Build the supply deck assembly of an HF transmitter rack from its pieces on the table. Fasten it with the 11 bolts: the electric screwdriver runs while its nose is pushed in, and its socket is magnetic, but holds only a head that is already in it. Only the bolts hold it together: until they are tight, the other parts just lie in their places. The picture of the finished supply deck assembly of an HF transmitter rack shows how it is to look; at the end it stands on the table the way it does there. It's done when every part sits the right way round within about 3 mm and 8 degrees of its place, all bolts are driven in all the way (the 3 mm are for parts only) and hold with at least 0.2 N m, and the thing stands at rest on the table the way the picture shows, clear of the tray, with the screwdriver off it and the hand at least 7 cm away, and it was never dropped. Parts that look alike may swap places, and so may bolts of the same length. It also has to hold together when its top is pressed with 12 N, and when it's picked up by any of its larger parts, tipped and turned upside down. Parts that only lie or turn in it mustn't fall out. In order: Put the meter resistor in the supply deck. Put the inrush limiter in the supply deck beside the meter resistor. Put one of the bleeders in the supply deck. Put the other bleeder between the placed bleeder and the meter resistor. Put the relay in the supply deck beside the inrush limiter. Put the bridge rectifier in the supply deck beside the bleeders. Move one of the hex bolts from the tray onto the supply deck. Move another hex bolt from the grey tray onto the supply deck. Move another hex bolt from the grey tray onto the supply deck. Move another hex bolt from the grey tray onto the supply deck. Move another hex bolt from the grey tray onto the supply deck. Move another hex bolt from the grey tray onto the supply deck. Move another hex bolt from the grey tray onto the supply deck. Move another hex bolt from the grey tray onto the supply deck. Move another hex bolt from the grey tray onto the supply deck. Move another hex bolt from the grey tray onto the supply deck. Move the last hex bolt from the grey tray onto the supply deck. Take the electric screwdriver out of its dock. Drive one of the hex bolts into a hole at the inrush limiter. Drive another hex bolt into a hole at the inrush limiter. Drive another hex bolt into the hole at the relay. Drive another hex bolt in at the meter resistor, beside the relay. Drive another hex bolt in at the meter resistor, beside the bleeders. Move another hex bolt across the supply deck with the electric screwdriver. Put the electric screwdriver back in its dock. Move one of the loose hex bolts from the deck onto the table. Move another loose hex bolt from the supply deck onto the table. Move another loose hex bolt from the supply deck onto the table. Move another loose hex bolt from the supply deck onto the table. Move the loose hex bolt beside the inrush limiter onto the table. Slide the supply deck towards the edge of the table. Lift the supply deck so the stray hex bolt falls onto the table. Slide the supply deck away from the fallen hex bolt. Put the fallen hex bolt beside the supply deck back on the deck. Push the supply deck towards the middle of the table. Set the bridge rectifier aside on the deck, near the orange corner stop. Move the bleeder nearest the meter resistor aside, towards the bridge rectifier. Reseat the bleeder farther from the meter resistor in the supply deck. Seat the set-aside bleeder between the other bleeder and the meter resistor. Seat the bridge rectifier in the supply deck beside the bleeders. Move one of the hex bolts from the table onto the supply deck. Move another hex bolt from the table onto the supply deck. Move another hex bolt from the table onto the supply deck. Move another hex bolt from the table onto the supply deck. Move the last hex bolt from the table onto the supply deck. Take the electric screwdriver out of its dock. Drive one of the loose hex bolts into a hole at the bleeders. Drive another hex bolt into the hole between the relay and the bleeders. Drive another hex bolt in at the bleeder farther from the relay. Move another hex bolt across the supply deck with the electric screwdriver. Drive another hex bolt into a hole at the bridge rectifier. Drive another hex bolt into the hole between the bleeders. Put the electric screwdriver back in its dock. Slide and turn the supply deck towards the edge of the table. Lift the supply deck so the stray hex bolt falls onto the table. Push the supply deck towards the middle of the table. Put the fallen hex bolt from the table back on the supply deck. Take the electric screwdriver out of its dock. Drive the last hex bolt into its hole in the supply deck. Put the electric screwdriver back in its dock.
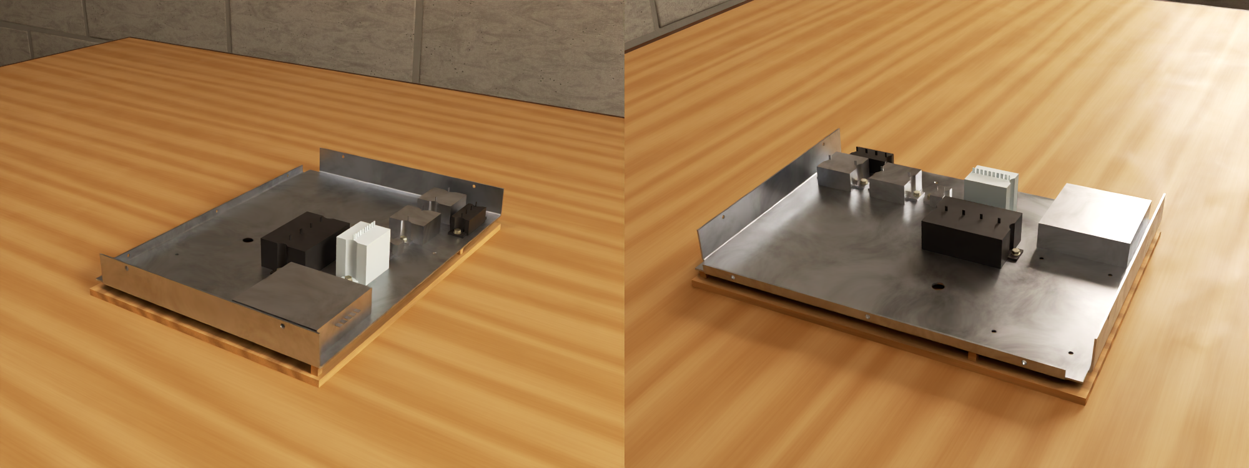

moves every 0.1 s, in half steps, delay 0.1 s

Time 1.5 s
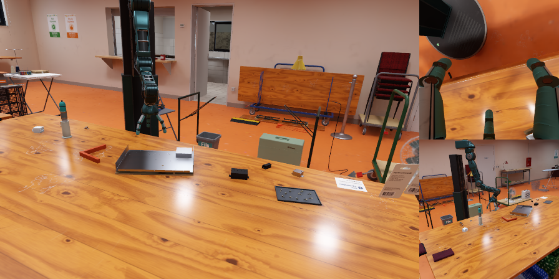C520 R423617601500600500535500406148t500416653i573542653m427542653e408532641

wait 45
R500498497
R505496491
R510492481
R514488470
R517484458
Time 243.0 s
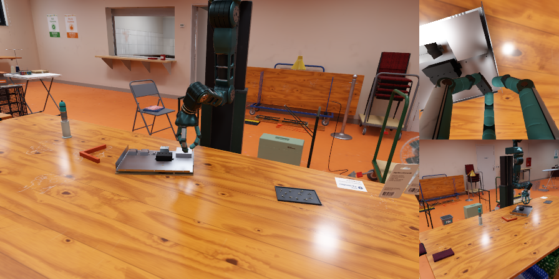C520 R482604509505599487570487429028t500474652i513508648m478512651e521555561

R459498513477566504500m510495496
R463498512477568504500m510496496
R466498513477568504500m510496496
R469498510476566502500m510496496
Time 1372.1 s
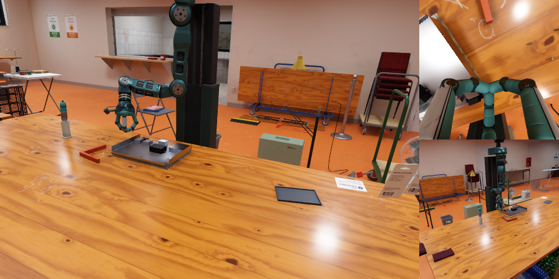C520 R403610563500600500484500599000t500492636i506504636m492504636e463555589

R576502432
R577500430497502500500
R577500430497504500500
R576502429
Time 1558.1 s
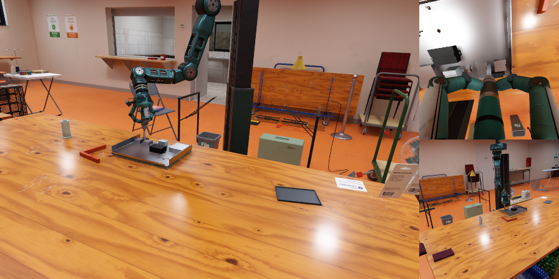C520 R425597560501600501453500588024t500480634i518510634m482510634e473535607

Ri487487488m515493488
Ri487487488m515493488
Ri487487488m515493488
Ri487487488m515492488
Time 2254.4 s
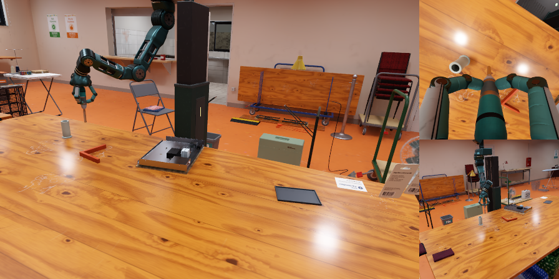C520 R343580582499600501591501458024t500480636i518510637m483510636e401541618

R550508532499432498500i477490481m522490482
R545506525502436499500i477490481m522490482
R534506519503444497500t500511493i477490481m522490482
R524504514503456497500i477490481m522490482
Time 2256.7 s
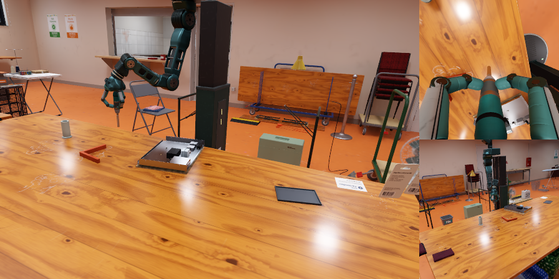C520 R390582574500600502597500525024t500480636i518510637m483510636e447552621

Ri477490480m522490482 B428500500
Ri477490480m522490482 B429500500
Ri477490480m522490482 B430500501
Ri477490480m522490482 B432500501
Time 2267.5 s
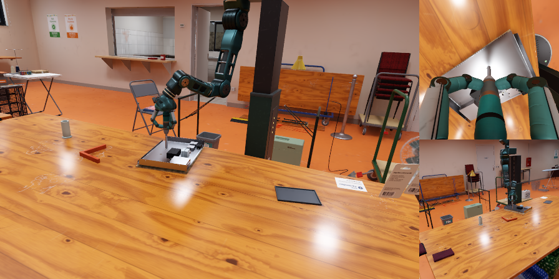C520 R454596544499600502596500526024t500480636i518510636m483510636e517553593

R493496472i475491479m524491480
R492496468i475491479m524491480
R490498466i475491479m524491480
R492498468i475491479m524491480
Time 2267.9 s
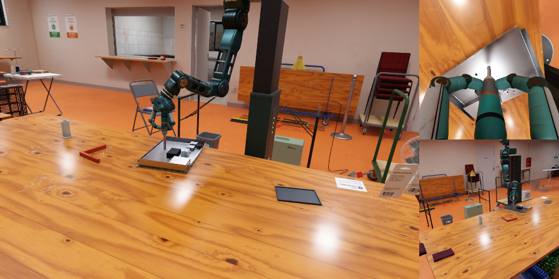C520 R453596539499600502596500526024t500480636i518510636m483510636e514552589

R496498470i475491479m524491480
R498498476i475491479m524491480
R497500484i475491479m524491480
R498498491i475491479m524491480
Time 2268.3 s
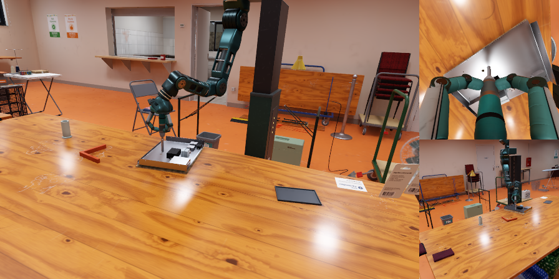C520 R451596533499600502596500526024t500480636i518510636m483510636e512550585

Ri475491479m524491480
Ri475491479m524491480
Ri475491479m524491480
Ri475491479m524491480
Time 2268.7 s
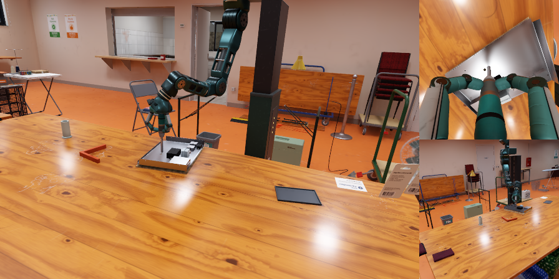C520 R451596531499600502596500526024t500480636i518510636m483510636e511550584

Ri475491479m524491480
Ri475491479m524491480
Ri475491479m524491480
R500498500i475491479m524491480
Ri475491479m524491480
Ri475491479m524491480
Ri475491479m524491480
R500496500i475491479m524491480
Ri475491479m524491480
Ri475491479m524491480
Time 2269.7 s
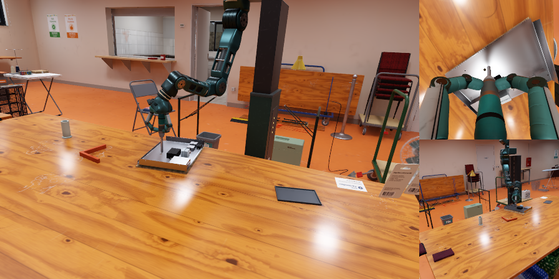C520 R451596531499600502596500526024t500480636i518510636m483510636e511550584

Ri475491479m524491480
Ri475491479m524491480
Ri475491479m524491480
Ri475491479m524491480
Ri475491479m524491480
Ri475491479m524491480
Ri475491479m524491480
Ri475491479m524491480
Ri475491479m524491480
Ri475491479m524491480
Ri475491479m524491480
Ri475491479m524491480
Ri475491479m524491480
Ri475491479m524491480
R501500494502500499500i475491479m524491480
R501500489504500499500i475491479m524491480
R501498486507500499500i475491479m524491480
R500498487507500499500i475492479m524491480
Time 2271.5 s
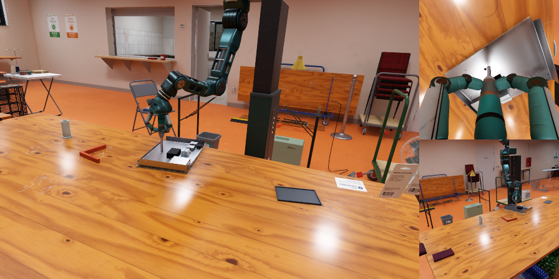C520 R451596530500600504596499526024t500480636i518510636m483510636e510549583

R498498488509500498500i475492479m524491480
R500500487509500498500i475492479m524491480
R498500486509500498500i475492479m524491480
R498500486510500497500i475492479m525491480
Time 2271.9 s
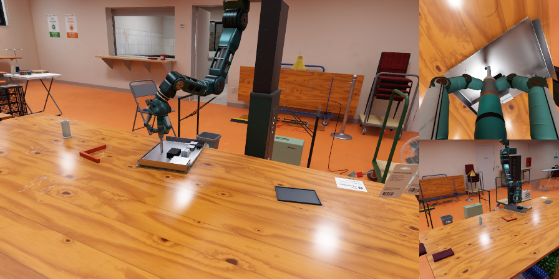C520 R451596528501600510596496526024t500480636i518510636m483510636e508547578

R496498485512500498500i475492479m525491480
R496498485510500500500i475492479m524491480
R497500487509500498500i475492479m524491480
R498500488510500497500i475492479m524491480
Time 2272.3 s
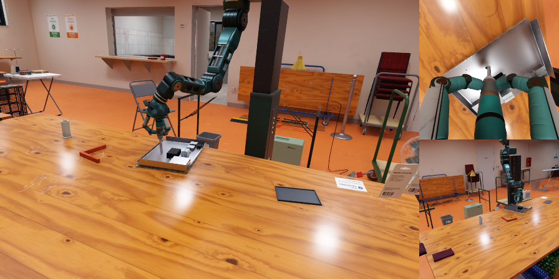C520 R450596525503598518596493526024t500480636i518510636m483510636e505544572

R497500490509500498500i475492479m525491480
R498500491507500499500i475492479m525491480
R498500491507500499500t500509495i475492479m524491480
R499500493507500499500i475492479m524491480
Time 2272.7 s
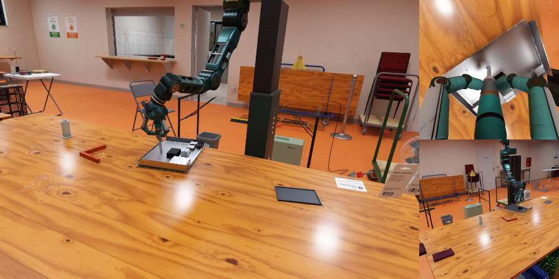C520 R450597523504597524596490525024t500480636i518510636m483510636e503540567

R499500493i475492479m524491480
Ri475492479m525491480
R500496497500500500500i475492479m525491480
R499496498i475492479m524491480
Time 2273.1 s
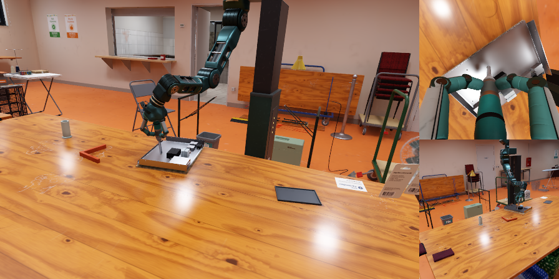C520 R449597521505596527596488525024t500480636i518510636m483510636e502538564

R499496498i475492479m524491481
R499496498i475492479m524491480
R499496496i475492479m525491480
R499496493i475492479m525491480
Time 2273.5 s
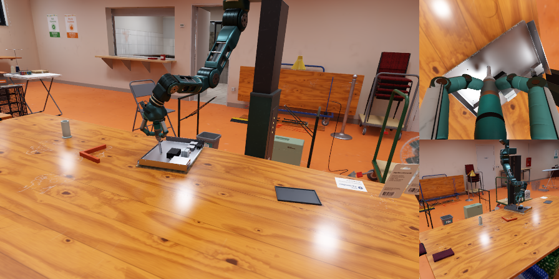C520 R449597521505596527596488525024t500480636i518510636m483510636e501537564

R500498490i475492479m524491480
R500498490i475492479m524491481
R498500491i475492479m524491480
R496502493i475492479m525491480
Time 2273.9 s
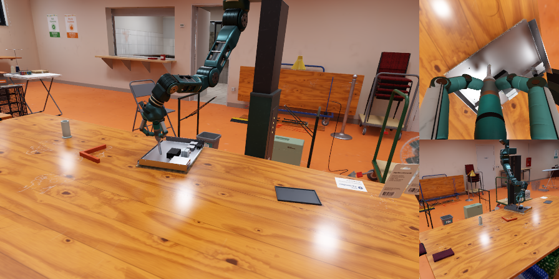C520 R449597519505596527596488525024t500480636i518510636m483510636e501536562

R499504496i475492479m525491480
Ri475492479m524491480
Ri475492479m524491481
R499498498i475492479m524491480
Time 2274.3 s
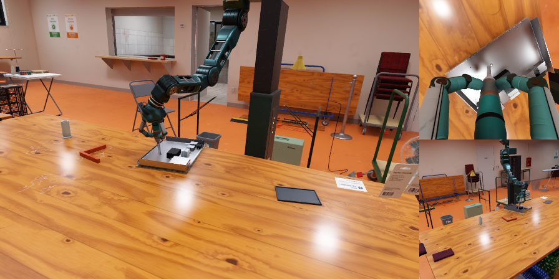C520 R449597518505596527596488525024t500480636i518510636m483510636e500535561

Ri475492479m525491480
Ri475492479m525491480
Ri475492479m524491480
Ri475492479m524491481
R501498502i475492479m524491480
R501500502i475492479m525491480
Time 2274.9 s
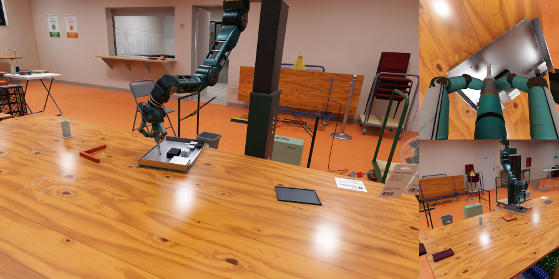C520 R448597518505596527596488525024t500480636i518510636m483510636e500535561

R501502502i475492479m525491480
R500504500i475492479m524491480
Ri475492479m524491481
R500502500i475492479m524491481
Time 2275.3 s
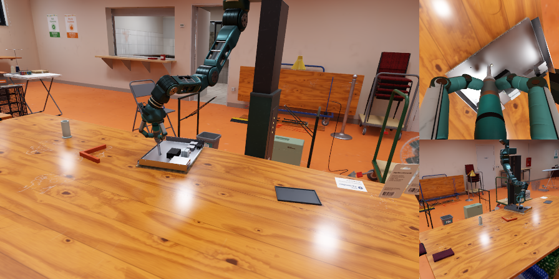C520 R448598518505596527596488525024t500480636i518510636m483510636e500535561

Ri475492479m525491480
Ri475492479m525491480
Ri475492479m524491481
Ri475492479m524492481
Ri475492479m524491481
Ri475492479m525491480
Ri475492479m525491480
Ri475492479m524491481
Ri475492479m524492481
Ri475492479m524491481
Ri475492479m525491480
Ri475492479m524491480
Ri475492479m524491481
Ri475492479m524491481
Ri475492479m524491481
Ri475492479m524491481
Ri475492479m524491481
Ri475492479m524491481
R501500502i475492479m524491481
R501498504i475492479m524491481
R502496506i475492479m524491481
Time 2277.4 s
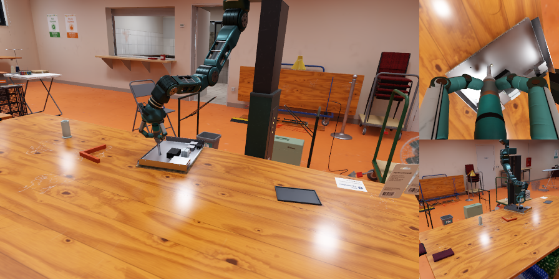C520 R449598518505596527596488525024t500480636i518510636m483510636e500535561

R501494504i475492479m524491480
Ri475492479m525491480
Ri475492479m524491480
Ri475492479m524492481
Ri475492479m524491481
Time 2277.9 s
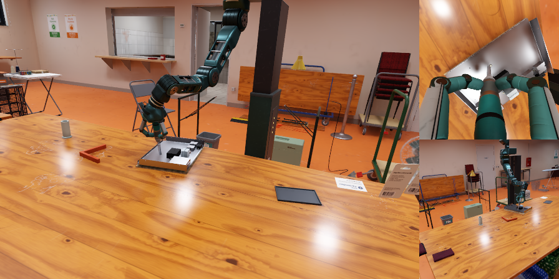C520 R449597519505596527596488525024t500480636i518510636m483510636e500536562

Ri475492479m525491480
Ri475492479m525491480
Ri475492479m524492481
Ri475492479m524492481
Ri475492479m524491480
Ri475492479m525491480
Ri475492479m525491480
R501498504i475492479m524492481
R502498506i475492479m524492481
R504500507i475492479m524491480
R502500506i475492479m525491480
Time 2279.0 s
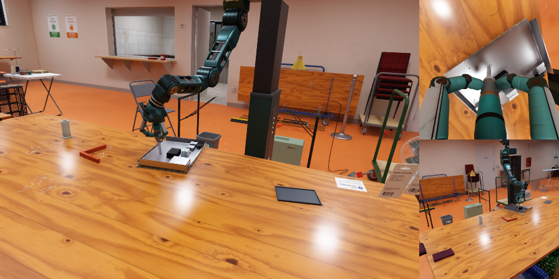C520 R449597520505596527596488525024t500480636i518510636m483510636e501536563

R500500503i475492479m525491480
Ri475492479m524492481
Ri475492479m524492481
Ri475492480m524491481
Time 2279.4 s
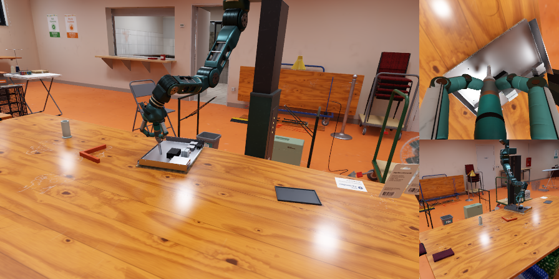C520 R449598520505596527596488525024t500480636i518510636m483510636e501537563

Ri475492479m525491480
Ri475492479m525491480
Ri475492479m524492481
Ri475492479m524492481
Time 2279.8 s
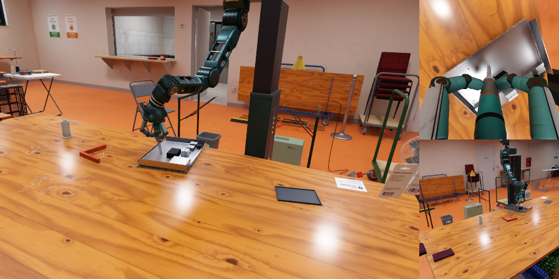C520 R449598520505596527596488525024t500480636i518510636m483510636e501537563

Ri475492480m524492481
Ri475492479m525491480
Ri475492479m525491480
R500498503i475492480m524492481
Ri475492479m524492481
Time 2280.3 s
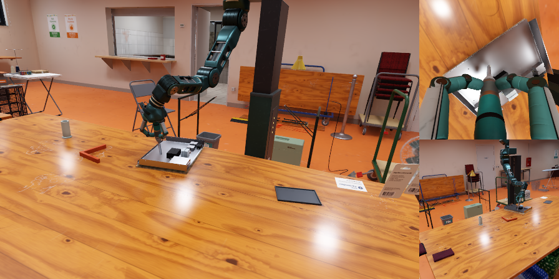C520 R449598520505596527596488525024t500480636i518510636m483510636e501537563

R499498506i475492479m525491480
R501498507i475492479m525491480
R502498506i475492480m524492481
R502498506i475492479m524492481
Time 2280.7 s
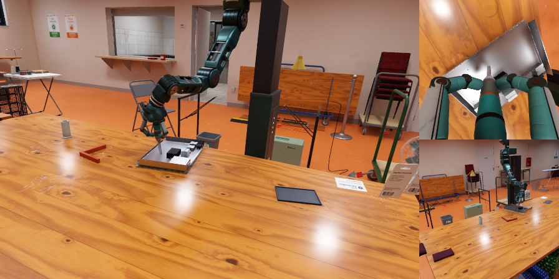C520 R449598521505596527596488525024t500480636i518510636m483510636e501537564

Ri475492479m525491480
R501498504i475492479m525491480
R500500503501508502500i475492480m524492481
R500500503504532507500i475492479m524492481
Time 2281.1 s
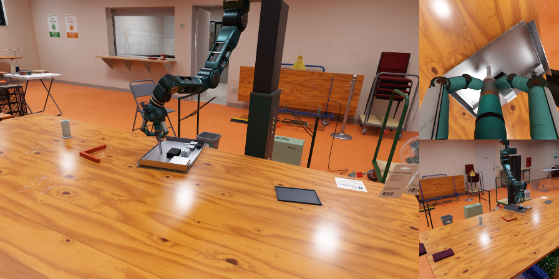C520 R449597522505596527596488525024t500480636i518510636m483510636e502538565

R501500502503552513500i475492479m524492481
R501500502504558515500i475492479m524492481
R500500503505540512500i475492479m524492481
R498498501503496500500i475492480m524492481
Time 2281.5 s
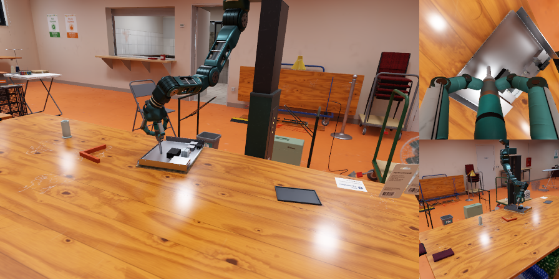C520 R449598522506596527600495494024t500480636i518510636m483510636e500534560

R501498502498458488500i475492480m524492482
R500498503497442484500i475492479m524492481
R501498504494448489500i475492479m524492481
R503496513486470496500i475493479m524492481
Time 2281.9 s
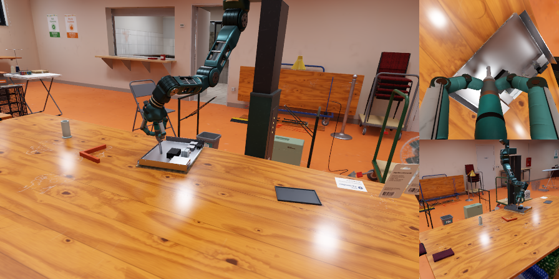C520 R449598522506596527599491512024t500480636i517510636m483510636e501536563

R504494520480488501500i475493480m524492482
R506494523478498505500i475493479m524492481
R506496523477500506500i475493480m524492481
R505498525477500504500i475493479m524492481
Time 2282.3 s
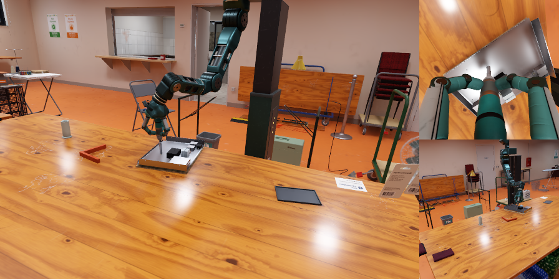C520 R450597525502599516596494526024t500480636i517510636m483510636e506544573

R504500520481500503500i475493480m524492481
R502502512490500503500i475493480m524492481
Ri475493480m524492481
R500502500i475493479m524492481
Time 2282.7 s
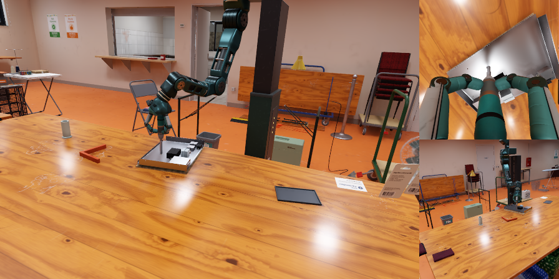C520 R451597528499600502596500526024t500480636i517510636m483510636e510549582

R500500500502500499500i475493479m524492481
R500500500i475493479m524492481
Ri475493480m524492481
Ri475493479m524492481
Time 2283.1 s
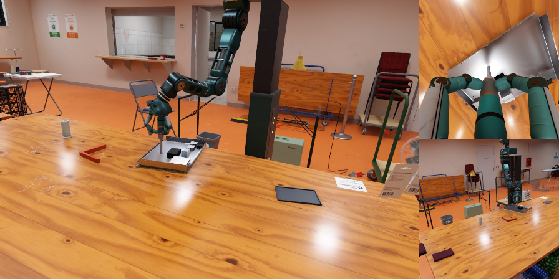C520 R451597528499600502596500526024t500480636i517510636m483510636e510549582

Ri475493479m524492481
Ri475493480m524492481
R500500500i475493480m524492481
Ri475493480m524492481
Ri475493480m524492481
